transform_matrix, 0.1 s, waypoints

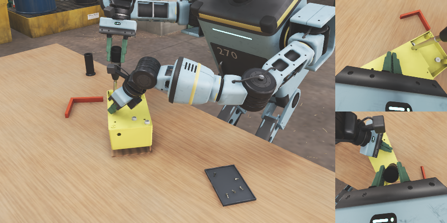R 581 -153 272, 33 19 -92, 69 -71 11, 33. L 640 -108 126, 18 -63 -75, -97 -26 -1, 2. Base. Camera 1160 668 656, -61 -61 -51, -71 70 0
right matrix: 0.639 0.694 0.332 0.581 0.677 -0.712 0.187 -0.153 0.366 0.105 -0.925 0.272; gripper: 0.033
left matrix: 0.191 -0.965 0.178 0.640 -0.729 -0.261 -0.632 -0.108 0.657 -0.010 -0.754 0.126; gripper: 0.002
base: 0.000 0.000 0.000

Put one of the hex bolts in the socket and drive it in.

right matrix: 0.643 0.691 0.330 0.582 0.670 -0.717 0.192 -0.153 0.369 0.098 -0.924 0.267; gripper: 0.000
left matrix: 0.188 -0.968 0.167 0.641 -0.747 -0.252 -0.615 -0.108 0.637 -0.009 -0.771 0.107; gripper: 0.006
